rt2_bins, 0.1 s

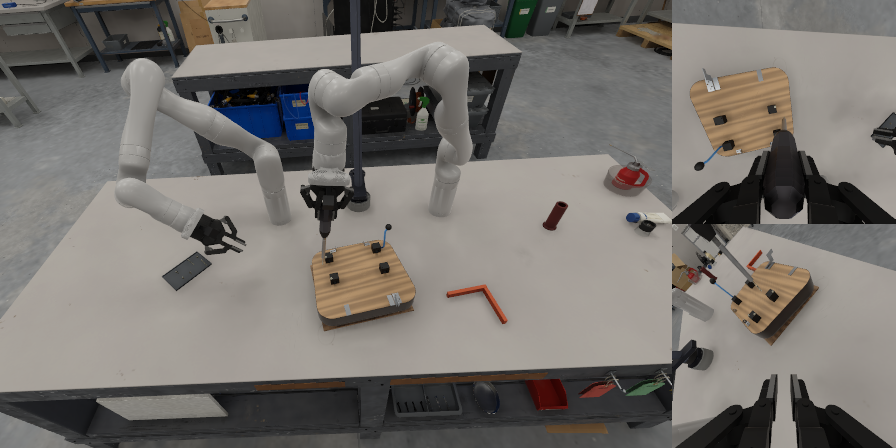R 378 -400 199, 0 71 -70, 74 -47 -48, 14. L 421 -116 356, 2 -11 -99, 0 -99 11, 30. Camera 1043 -77 929, -71 -2 -71, 2 100 -5

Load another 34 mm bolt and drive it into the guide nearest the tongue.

0 125 121 125 121 142 112 223 129 131 123 133 127 128 196
